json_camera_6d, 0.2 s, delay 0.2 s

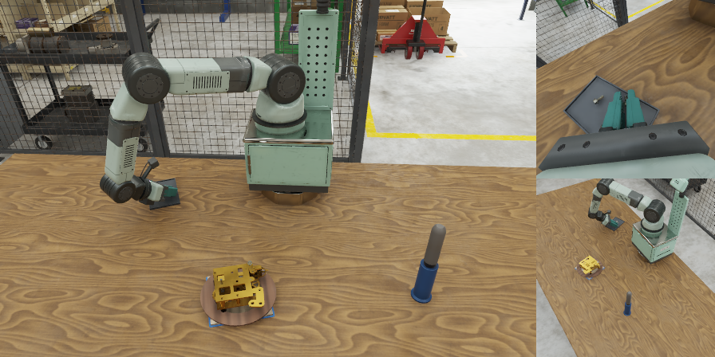R -317 41 1335, 45 8 89, 85 28 -45, 11. Camera 806, -3 -82 -57
{"arm": {"position": [-0.317, 0.041, 1.335], "rotation": [0.287, -0.956, -0.056, 0.846, 0.280, -0.454], "gripper": 0.011}}

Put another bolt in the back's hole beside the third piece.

{"arm": {"position": [-0.317, 0.021, 1.318], "rotation": [0.292, -0.955, -0.048, 0.846, 0.282, -0.453], "gripper": 0.000}}
